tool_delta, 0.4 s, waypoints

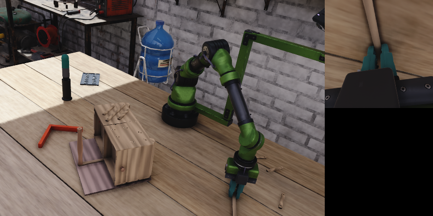R 321 696 719, 0 100 0, -98 0 18, 12. Camera 708, 6 49 87, 99 -12 0

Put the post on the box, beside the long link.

R500511470500499503496
